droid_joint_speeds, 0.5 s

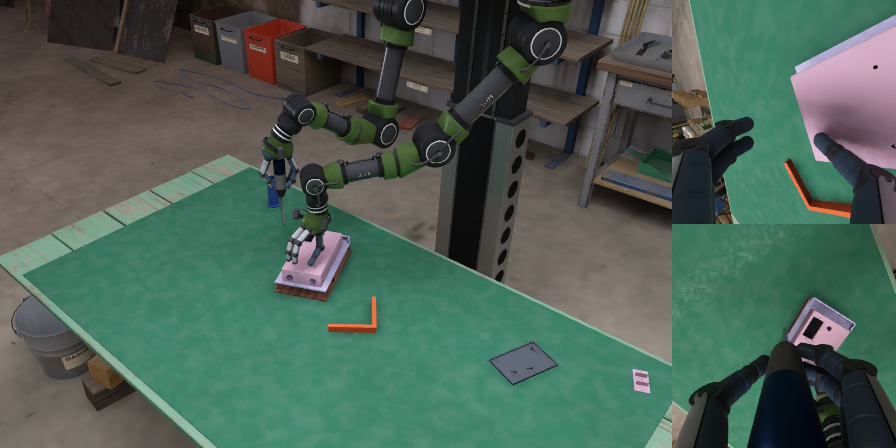R joints 7 6 118 -14 -86 -161, 524 -305 279, 0 0 -100, -87 49 0, 26, tips 0 -22 145, 12 21 146, -12 21 146. L joints -39 36 47 -1 -88 40, 610 -133 129, 58 6 -81, -81 4 -58, 65, tips 0 41 145, 12 -41 147, -12 -40 146. Torso joints 734. Base. Camera 1633 961 1231, -61 -57 -55, -68 73 -1

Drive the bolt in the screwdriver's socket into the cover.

[-0.18, 0.04, -0.06, -0.11, -0.02, 0.15, 0.92, 0.000, 0.000, 0.000, 0.000, 0.000, 0.000, 0.000, 0.000, 0.000, 0.14, -0.31, 0.60, -0.11, -0.37, -0.51, 0.48, 0.000, 0.000, 0.000, 0.000, 0.000, 0.000, 0.000, 0.000, 0.000, 0.000, 0.000, 0.000, 0.000]
